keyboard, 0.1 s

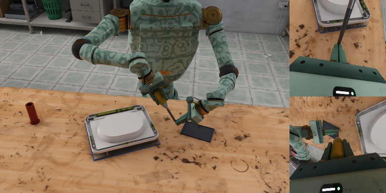R 76 738 956, 49 87 -6, -86 48 -15, 33. L 159 864 947, -71 70 9, 12 0 99, 1. Base. Camera 937, 0 60 80, 100 0 0

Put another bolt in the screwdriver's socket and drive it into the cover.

R> a1 r2 x33 L> x1
